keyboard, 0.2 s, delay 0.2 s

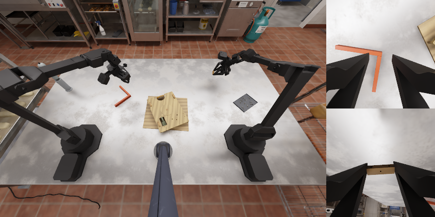R 390 580 657, -52 83 21, -21 11 -97, 33. L -234 505 492, 12 98 14, 78 0 -63, 30. Head 0 60. Camera 1412, 0 87 50, 100 0 0

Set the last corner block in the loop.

R> a40 r6 s3 q1 j3 x10 L> d24 r5 w6 k1 q6 l3 x8
